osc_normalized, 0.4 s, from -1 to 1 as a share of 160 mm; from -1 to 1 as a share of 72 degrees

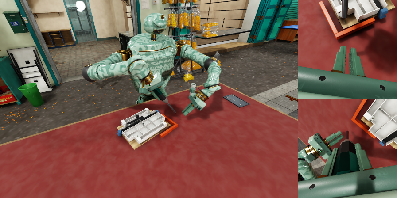R 559 -165 219, 14 53 -84, -46 -72 -53, 33. L 588 -23 76, -16 -62 -76, -92 37 -11, 9. Base. Camera 1079 -452 598, -77 32 -55, 41 91 -5

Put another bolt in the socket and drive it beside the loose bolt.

[0.066, -0.284, 0.030, -0.111, 0.030, 0.000, 1.00, 0.011, 0.459, -0.052, 0.019, -0.247, -0.313, 0.82, 0.000, 0.000, 0.000]
